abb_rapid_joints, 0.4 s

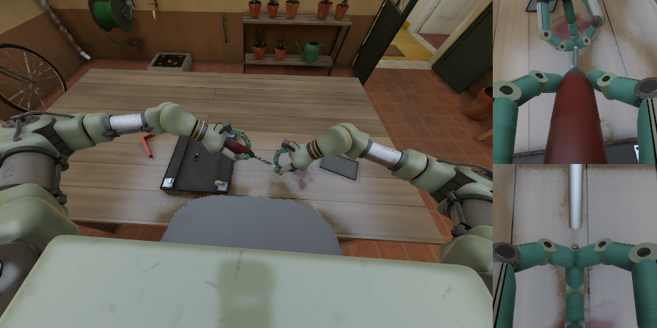R joints 56 49 -75 113 -109 62 -113, 422 -84 827, 0 65 -76, 87 -38 -32, 0, tips 0 -8 131, 7 4 131, -7 4 130. L joints 73 49 -90 117 -84 40 -123, 423 30 916, 0 -83 -56, -96 -16 24, 25, tips 0 22 145, 15 -12 144, -18 -7 144. Torso joints 343. Base. Camera 95 5 1364, 53 4 -85, 7 -100 0
T_ROB_R: MoveAbsJ [55.9,48.5,-74.7,113.4,-109.3,62.2,-112.5], vmax, fine, tool0;
T_ROB_R: g_MoveTo 0.0;
T_ROB_R: Set_thumb [0.0,-8.0,131.4];
T_ROB_R: Set_index [7.0,4.3,131.4];
T_ROB_R: Set_middle [-6.6,3.8,130.5];
T_ROB_L: MoveAbsJ [72.7,48.6,-89.6,116.5,-84.3,40.0,-123.1], vmax, fine, tool0;
T_ROB_L: g_MoveTo 24.5;
T_ROB_L: Set_thumb [0.0,21.9,145.1];
T_ROB_L: Set_index [14.6,-12.3,144.3];
T_ROB_L: Set_middle [-18.4,-7.5,144.5];
Set_torso [343.3];
Set_base [0.0,0.0,0.0];

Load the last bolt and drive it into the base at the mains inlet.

T_ROB_R: MoveAbsJ [56.3,48.3,-74.6,113.9,-109.9,62.6,-111.4], vmax, fine, tool0;
T_ROB_R: Set_thumb [0.0,-7.0,130.4];
T_ROB_R: Set_index [4.5,2.8,128.9];
T_ROB_R: Set_middle [-5.1,2.7,129.6];
T_ROB_L: MoveAbsJ [72.8,48.7,-89.6,116.6,-84.4,40.1,-123.0], vmax, fine, tool0;
T_ROB_L: g_MoveTo 9.9;
T_ROB_L: Set_thumb [1.0,-0.1,134.1];
T_ROB_L: Set_index [-9.4,9.8,124.3];
T_ROB_L: Set_middle [5.6,3.5,129.5];
